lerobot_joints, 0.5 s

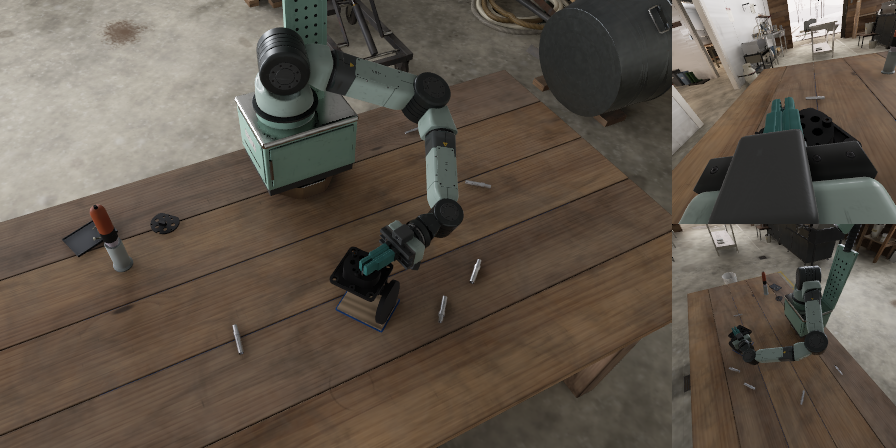R joints -73 106 -72 96 8 53 109, 467 -42 168, 18 -98 -1, -98 -18 0, 5. Camera 1028 -410 1113, -57 29 -77, 44 90 2
{"j1.pos": -72.9, "j2.pos": 106.2, "j3.pos": -72.0, "j4.pos": 96.0, "j5.pos": 7.5, "j6.pos": 52.8, "j7.pos": 109.0, "grip.pos": 5}

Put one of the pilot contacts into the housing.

{"j1.pos": -72.9, "j2.pos": 106.3, "j3.pos": -71.9, "j4.pos": 96.0, "j5.pos": 7.6, "j6.pos": 52.6, "j7.pos": 109.1, "grip.pos": 21}
